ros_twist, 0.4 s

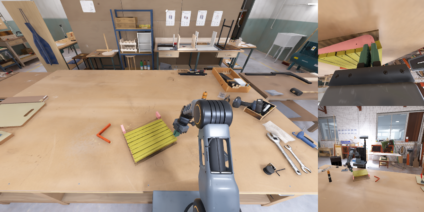R 516 48 836, -18 29 -94, -86 -50 1, 6. Base. Camera 25 167 1507, 76 1 -65, 1 -100 0

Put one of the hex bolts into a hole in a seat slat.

twist: {linear: {x: -0.002, y: 0.000, z: -0.007}, angular: {x: 0.00, y: 0.00, z: 0.00}}
gripper: {position: 0.000}
cmd_vel: {linear: {x: 0.000, y: 0.000}, angular: {z: 0.000}}
